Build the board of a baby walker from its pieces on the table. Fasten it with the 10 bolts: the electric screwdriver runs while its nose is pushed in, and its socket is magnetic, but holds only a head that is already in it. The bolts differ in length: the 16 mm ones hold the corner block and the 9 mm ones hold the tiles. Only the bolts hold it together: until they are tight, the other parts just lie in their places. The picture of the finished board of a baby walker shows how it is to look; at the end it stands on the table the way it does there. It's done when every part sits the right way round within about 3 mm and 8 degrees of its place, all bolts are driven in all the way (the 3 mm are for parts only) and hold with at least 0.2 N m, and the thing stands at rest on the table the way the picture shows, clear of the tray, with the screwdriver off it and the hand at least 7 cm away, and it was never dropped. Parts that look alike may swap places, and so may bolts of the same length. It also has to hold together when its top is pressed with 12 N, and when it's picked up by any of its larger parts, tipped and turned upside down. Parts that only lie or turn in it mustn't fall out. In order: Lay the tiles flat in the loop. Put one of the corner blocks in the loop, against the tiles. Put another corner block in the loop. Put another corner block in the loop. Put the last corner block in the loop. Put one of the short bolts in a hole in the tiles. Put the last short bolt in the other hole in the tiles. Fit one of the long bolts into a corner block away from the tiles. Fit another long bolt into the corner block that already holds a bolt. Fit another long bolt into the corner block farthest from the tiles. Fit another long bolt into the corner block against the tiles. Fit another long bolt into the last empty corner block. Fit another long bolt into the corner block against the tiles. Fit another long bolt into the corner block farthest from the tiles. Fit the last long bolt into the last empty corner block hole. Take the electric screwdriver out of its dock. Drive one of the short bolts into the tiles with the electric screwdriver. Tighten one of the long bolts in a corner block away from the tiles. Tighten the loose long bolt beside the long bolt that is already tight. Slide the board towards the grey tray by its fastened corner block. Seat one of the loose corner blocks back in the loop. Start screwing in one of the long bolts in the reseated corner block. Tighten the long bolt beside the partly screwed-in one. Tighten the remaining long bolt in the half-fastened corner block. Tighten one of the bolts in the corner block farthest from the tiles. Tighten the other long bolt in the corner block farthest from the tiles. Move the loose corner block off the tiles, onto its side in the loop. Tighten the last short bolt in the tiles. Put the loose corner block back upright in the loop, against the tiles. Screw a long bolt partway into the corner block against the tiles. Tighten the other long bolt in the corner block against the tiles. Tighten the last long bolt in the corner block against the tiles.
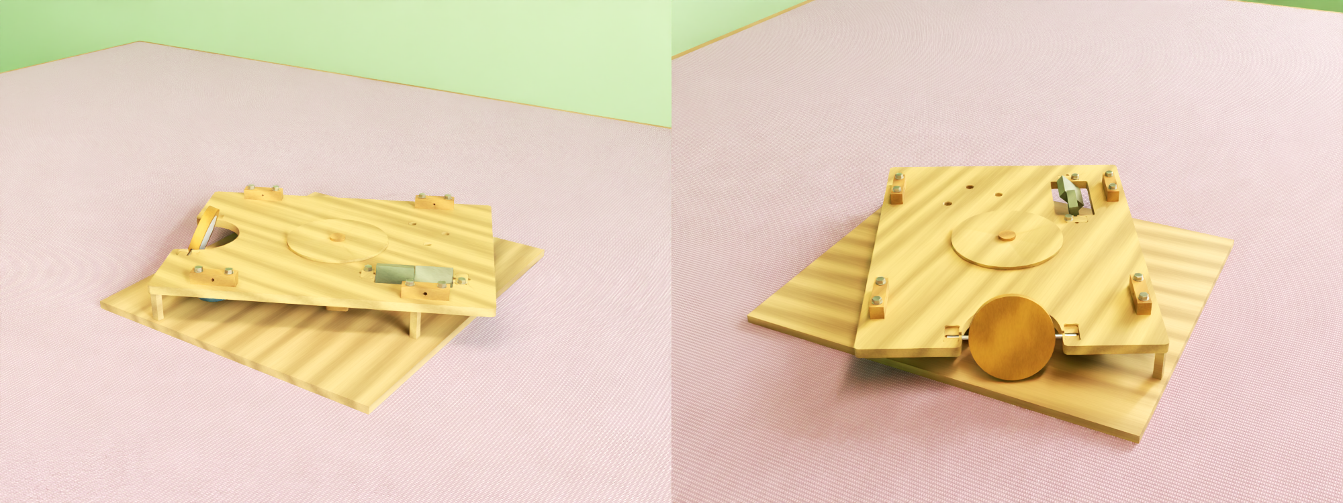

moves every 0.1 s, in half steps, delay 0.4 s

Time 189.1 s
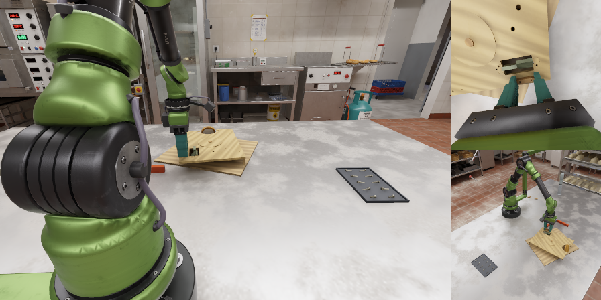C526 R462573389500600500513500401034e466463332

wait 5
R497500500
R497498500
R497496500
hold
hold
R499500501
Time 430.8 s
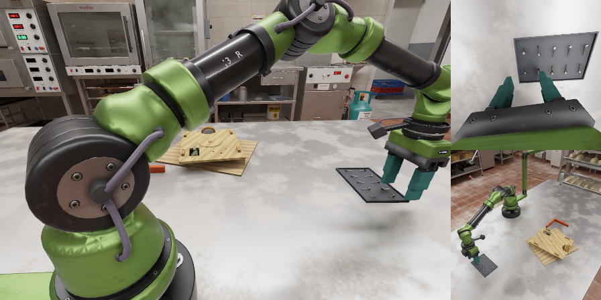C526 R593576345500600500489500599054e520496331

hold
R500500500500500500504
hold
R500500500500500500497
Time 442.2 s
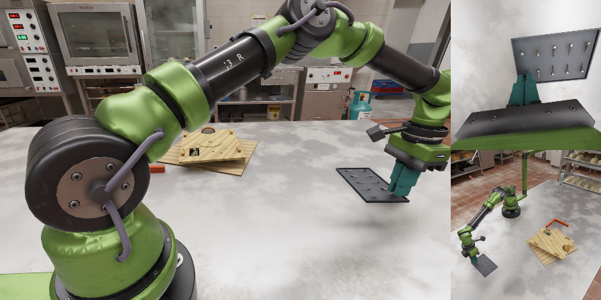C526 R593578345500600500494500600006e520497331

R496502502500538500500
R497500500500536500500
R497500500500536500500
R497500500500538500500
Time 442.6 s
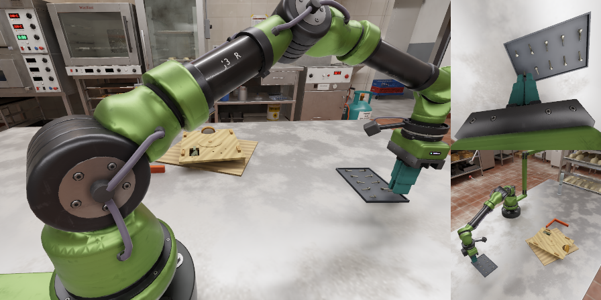C526 R593577345500600500517500598006e519497333

R497500500500538500500
R496500502500536500500
R496500502500536500500
R496500502500538500500
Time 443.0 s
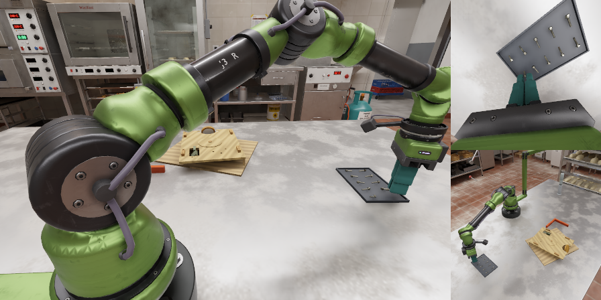C526 R592577345500600500544500590006e518497334

R494500503500538500500
R493500502500536500500
R493500502500536500500
R493500502500536500500
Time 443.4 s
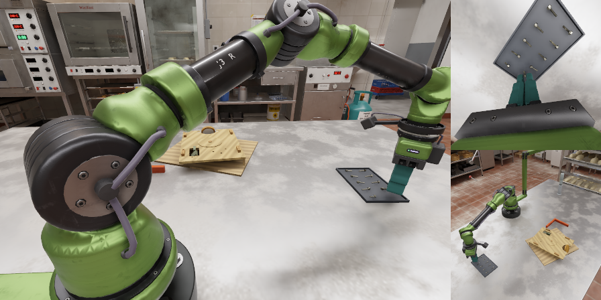C526 R591577345500600500567500575006e517498336

R492500503500538500500
R494500503500538500500
R494500503500536500500
R494500503500536500500
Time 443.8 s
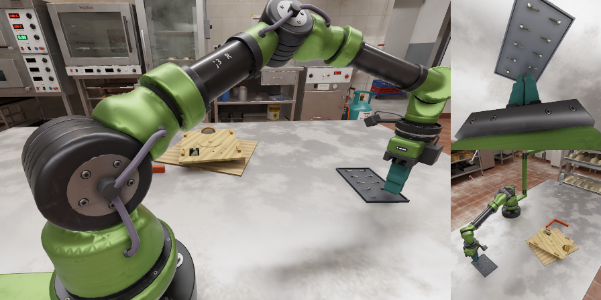C526 R590577346500600500585500553006e516498338

R494500503500538500500
R494502503500538500500
R494500503500536500500e492512515
R494500503500536500500
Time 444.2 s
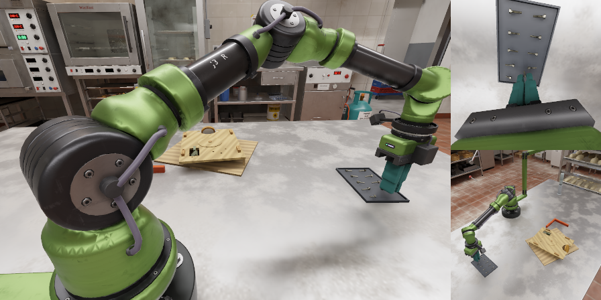C526 R589577347500600500596500528006e514499340

R494500503500538500500
R495500506500538500500
R496500504500536500500
R495500506500536500500
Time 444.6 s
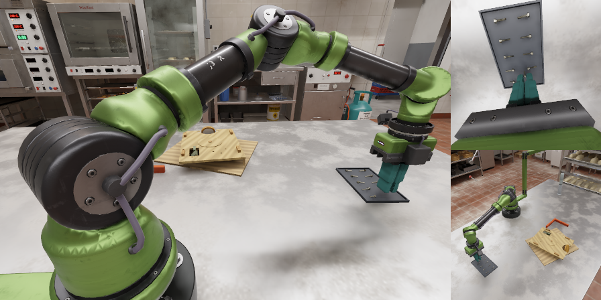C526 R587577347500600500600500501006e512500343

R495500506500538500500
R495500506500538500500
R495500506500536500500
R495500506500536500500
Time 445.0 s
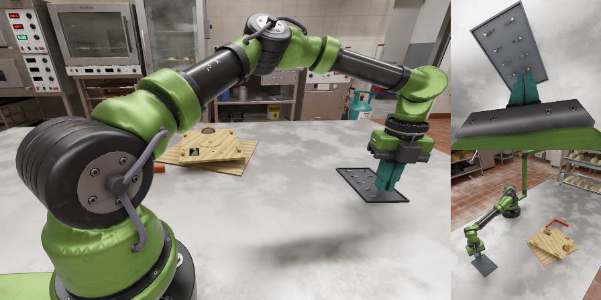C526 R586577348501600500596499473006e510502345

R495500506500536500500
R495500506500538500500
R495500506500538500500
R495500506500536500500
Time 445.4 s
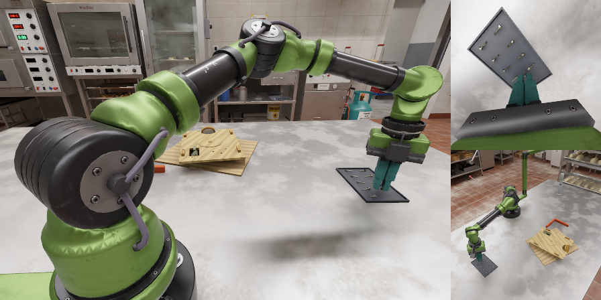C526 R585577349501600500585499448006e509503347

R495500506500536500500
R496502507500536500500
R499504507500534500500
R500504506500528500500
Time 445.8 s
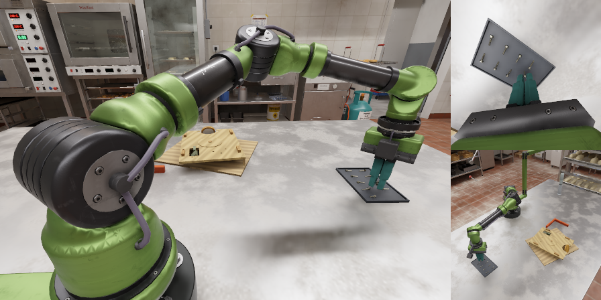C526 R584577351501600500568499426006e507505349

R497508503500520500500
R497508503500512500500
R499506501500506500500
hold
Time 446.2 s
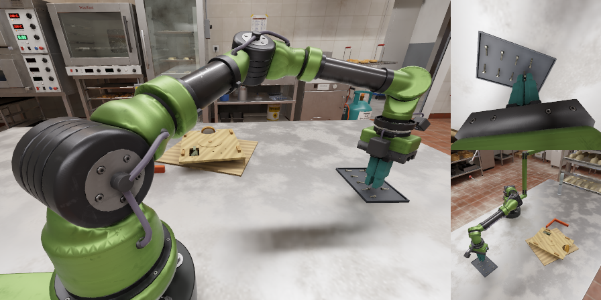C526 R583577352501600500546499411006e506507350

hold
hold
hold
hold
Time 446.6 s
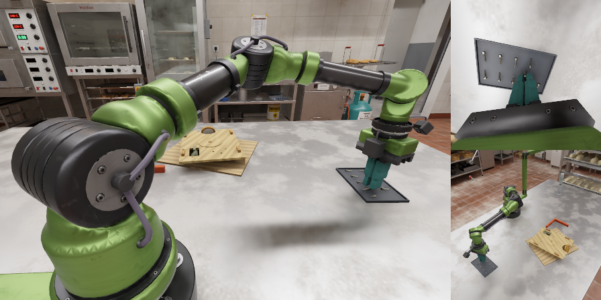C526 R583579353501600500536499407006e506509351

hold
R500504500
R500506500
R500510497
R500510497
R500508500
R500500500
hold
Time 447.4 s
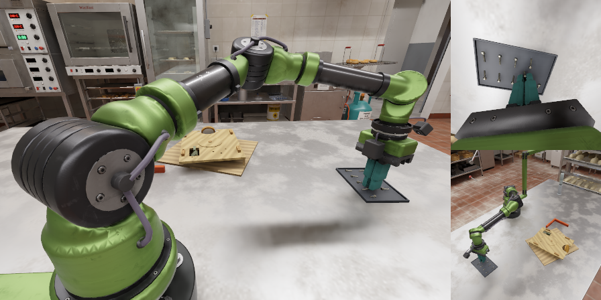C526 R583580353501600500536499407006e506509351

hold
hold
hold
hold
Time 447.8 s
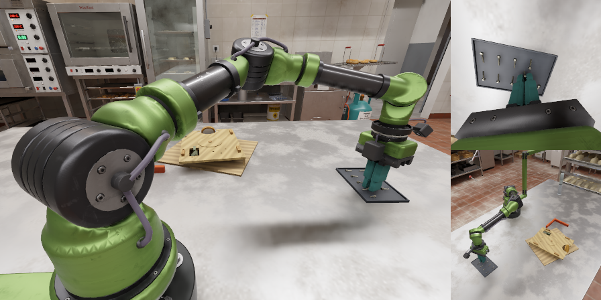C526 R583580352500600500536500407006e506509351

R500500500500500500506
hold
hold
hold
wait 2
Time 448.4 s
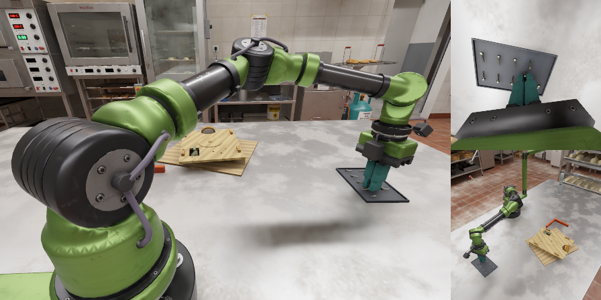C526 R583580352501600500536500407006e506509351

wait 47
R500494500
R500486500
R500474506503498500500
R499466516508496497524
R497462533517492494500
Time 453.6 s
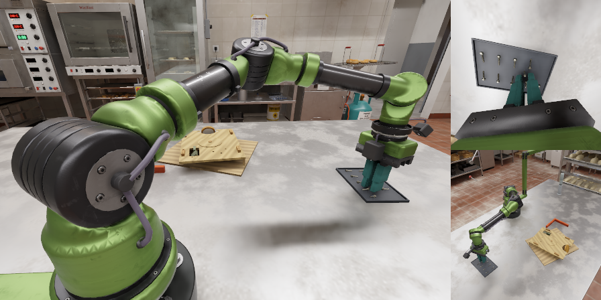C526 R583580352500600500536500407012e506509351

R495460547526488489500
R496466561535486483500
R498474568538486476500
R502484564538488467500
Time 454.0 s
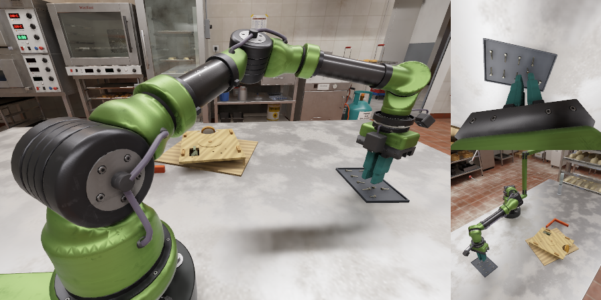C526 R583574355502600504538503408012e505506351

R505490551538492461500e455476511
R511496532531500457500
R516500512525508455500
R518504489518514454500
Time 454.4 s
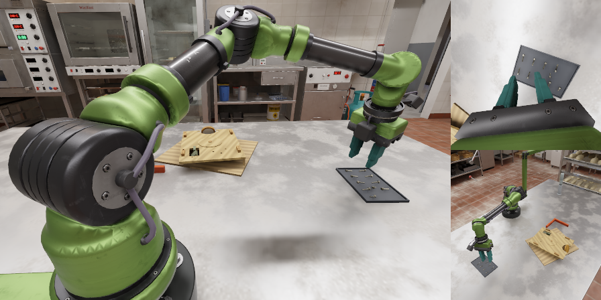C526 R582568368515594530549519415036e499497351

R518506468512520454500
R513512450504526457500e452546538
R508516437498528460500
R504514439496526466500
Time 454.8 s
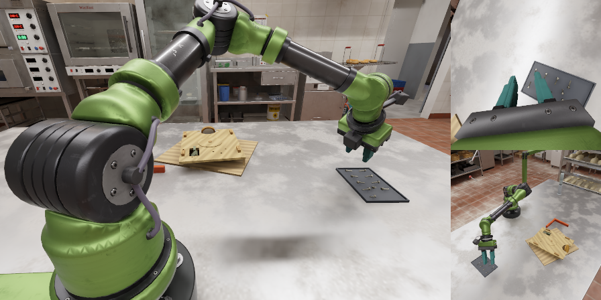C526 R585567373543577548554520419036e490494354

R502512445496522475500
R501514460496516483500
R500512473497510492500
hold
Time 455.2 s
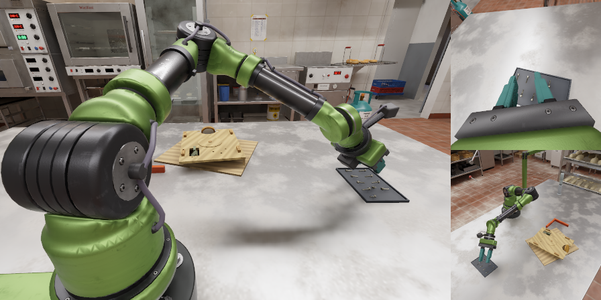C526 R587570362571559538543506410036e480502360

R498502496
hold
hold
hold
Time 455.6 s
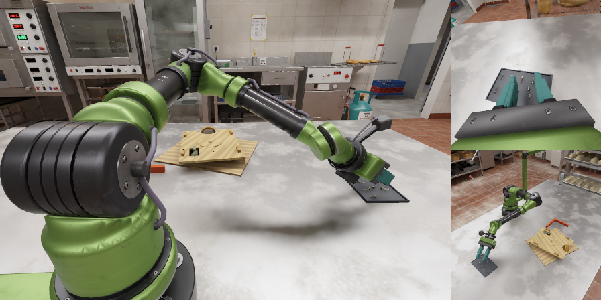C526 R587572354581552529534500406036e475512365

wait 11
R500500500501500499493
R500504500
R500510500500502500500
R499514501500504500504
R499514501500504500493
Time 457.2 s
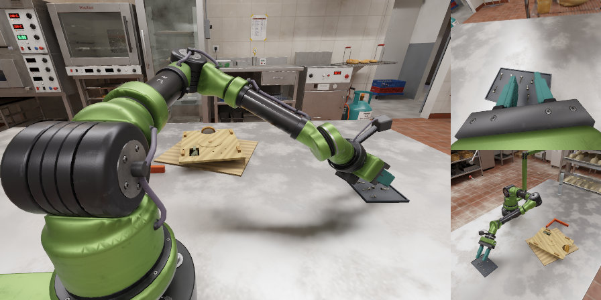C526 R587572354580552529534500406036e475513365

R499510501
hold
R500502500500500500504
R500500500500500500493
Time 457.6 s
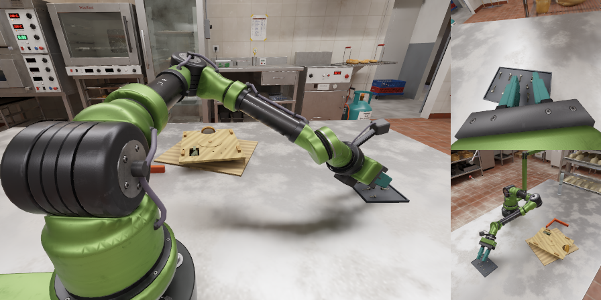C526 R587574354581551528532500405029e474514365

hold
hold
R500500500500500500504
hold
hold
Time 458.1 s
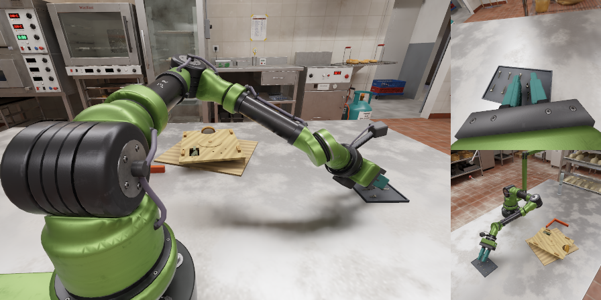C526 R587575354581551527532500405022e474516365

hold
hold
R500500500500500500497
hold
hold
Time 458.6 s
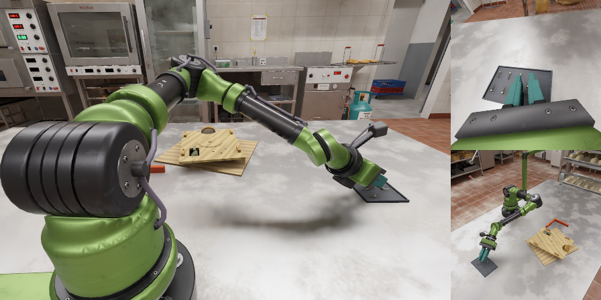C526 R587575354581551527532500405015e474515365

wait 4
R500502500
R501504501
R500508503
R501510501
R501510501
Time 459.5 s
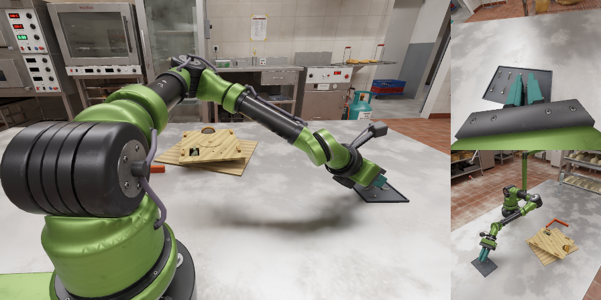C526 R587575354581551527532500405013e474515365

R500510500
R499510499
R499510499
R499508499
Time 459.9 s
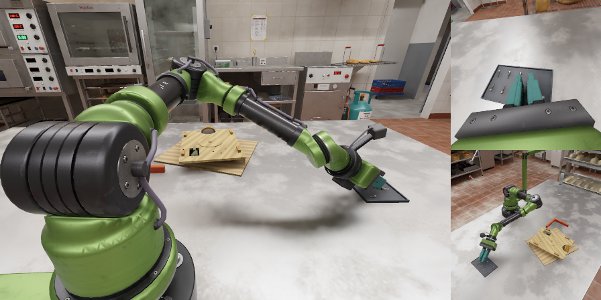C526 R587577354581551527532500405013e474517366

R500500500
hold
R500500500
hold
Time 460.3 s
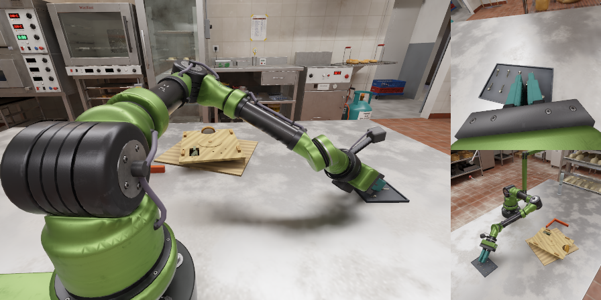C526 R587578354582551527532500405013e474518366

hold
hold
hold
R500500500500500500495
hold
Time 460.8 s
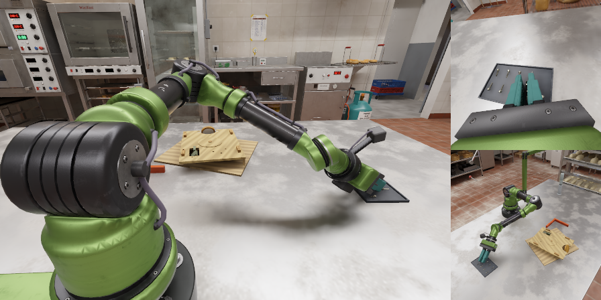C526 R587578354581551527532500405013e474518366

hold
R500500500500500500504
R499500501500500500497
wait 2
R500500500500500500504
hold
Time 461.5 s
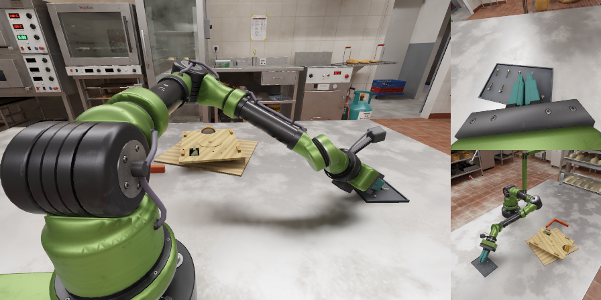C526 R587578354581551527532500405007e474518366

hold
hold
hold
hold
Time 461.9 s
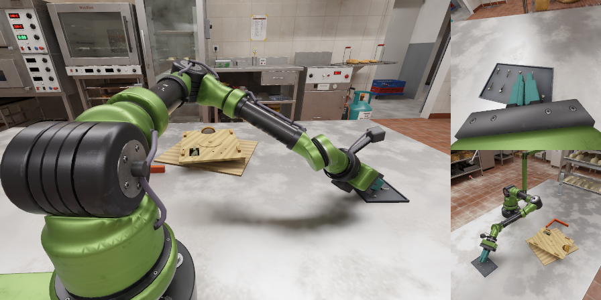C526 R587578354581551527532500405006e474518366

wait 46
R500498500
R500490500
R497480503496496502500
R492472506492492503500
R485468513485486508500
R477468519474476511500
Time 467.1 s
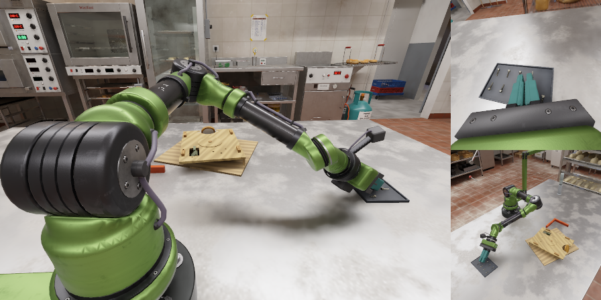C526 R587578354581551527532500405006e474518366

R470470527464468516500
R466474529458462519500
R463476531457458520500e497424468
R459480533456456519500
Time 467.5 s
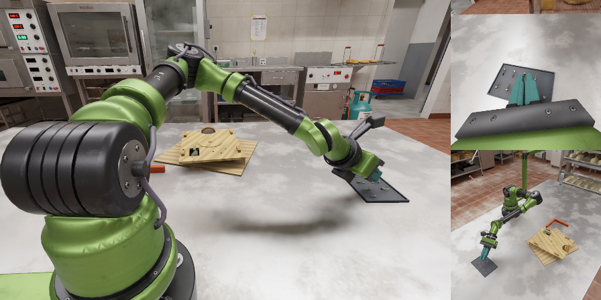C526 R584572356577557529539493408006e473510364

R458484535458454519500
R456490533461452519500
R456492530464450519500
R455494529464448519500
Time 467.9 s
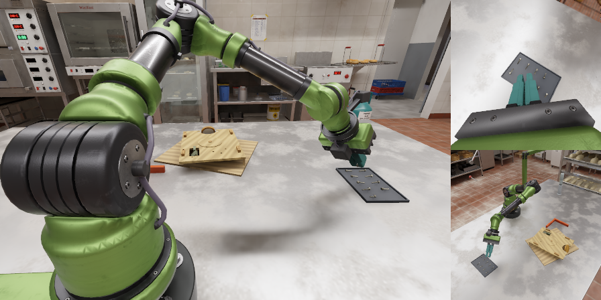C526 R577567362560575528565475428006e473493358

R453494528467446519500
R453494528468446517500
R452496526471444517500
R452496526474442517500
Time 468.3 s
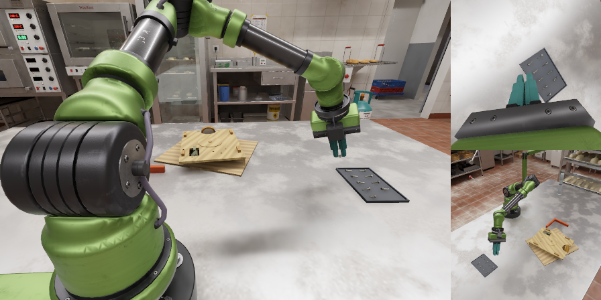C526 R567564370540589523588469464006e472486354

R450496525477442517500
R445498525480442517500
R443500524481440515500e500496497
R442500523484436515500
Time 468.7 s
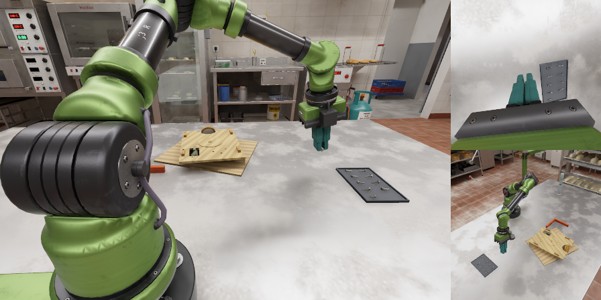C526 R557563376521597514597478509006e473484353

R440498521485436513500
R442496523489438512500
R442498523491436510500
R442500523495436509500
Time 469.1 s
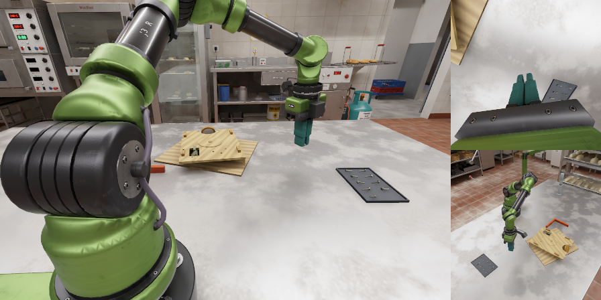C526 R546562381505600505585493553006e474482351

R439500520497436506500
R436500514499436504500
R435498512501436501500
R437498510504436501500
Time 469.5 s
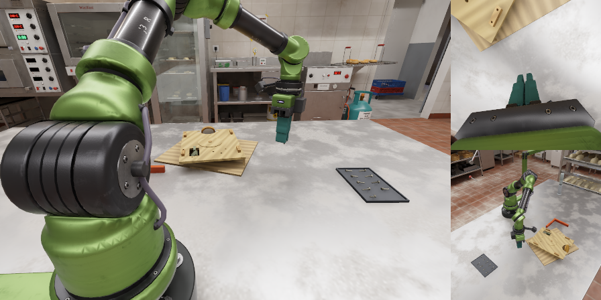C526 R533562385497600497551505586006e472480350

R437498510507434498500
R437498510508436497500e467472470
R434500507508438494500
R434504505510438492500
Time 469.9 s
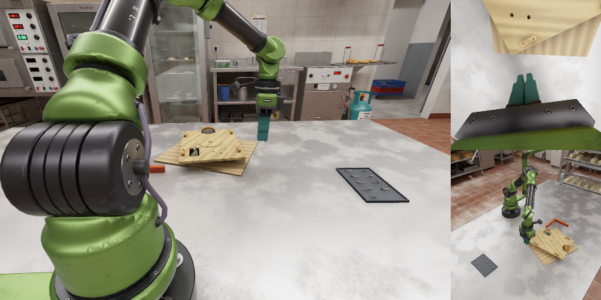C526 R519562389497600495505505600006e467475346

R435506503510436492500
R438504500510438492500
R436506499511438491500
R433508496511436491500
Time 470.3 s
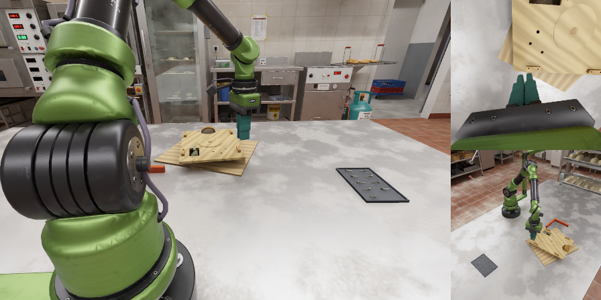C526 R506562390501600501459500591006e461468339

R430510493507436493500
R427512488503436494500
R429514486500438494500
R437516486498444496500
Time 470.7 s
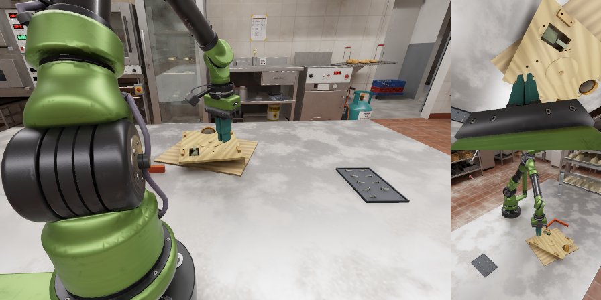C526 R492563390505599510422498562006e457462330

R451516488496456499500
R466512493496470499500
R481506497496484499500
R491502498499494499500
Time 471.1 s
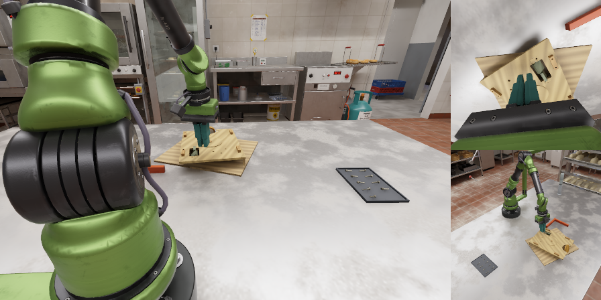C526 R477566388504599514402501520006e456459324

R499500499500498500500
R500500500
hold
hold
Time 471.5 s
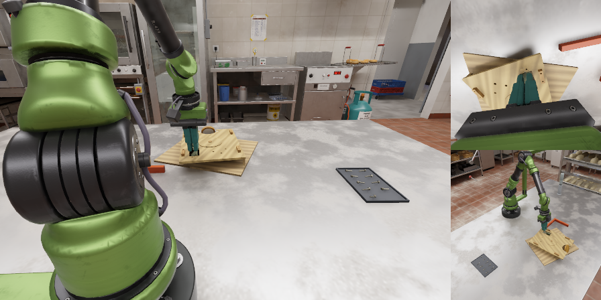C526 R471568386503599512400503501006e455459323

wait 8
R500500497
R500502494
R498504490
R498504490
R498504490
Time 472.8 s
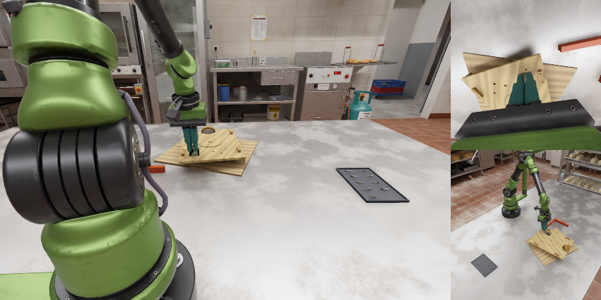C526 R470568386502599512400502500006e455459323

R499504489
R498504487
R498506487
R500506492
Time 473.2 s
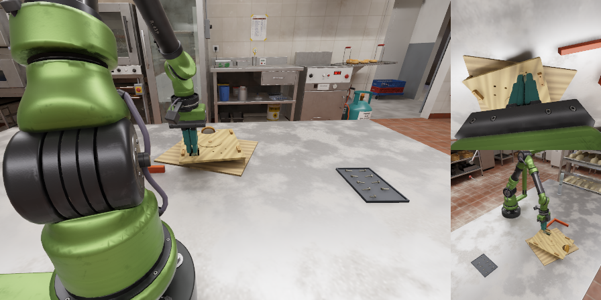C526 R470569384502599513400502500006e455458323

R500508494
R500508494
R500506497
R499504499
